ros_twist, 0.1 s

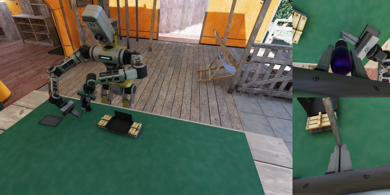R 472 -59 84, -2 81 -59, 100 3 0, 1. L 470 23 227, 2 -44 -90, 30 -85 42, 35. Base. Camera 1111 638 852, -78 -23 -59, -30 95 2

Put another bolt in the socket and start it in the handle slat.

right_twist: {linear: {x: 0.004, y: -0.004, z: -0.002}, angular: {x: 0.00, y: 0.00, z: 0.00}}
right_gripper: {position: 0.020}
left_twist: {linear: {x: 0.000, y: 0.000, z: 0.000}, angular: {x: 0.00, y: 0.00, z: 0.00}}
left_gripper: {position: 0.000}
cmd_vel: {linear: {x: 0.000, y: 0.000}, angular: {z: 0.00}}
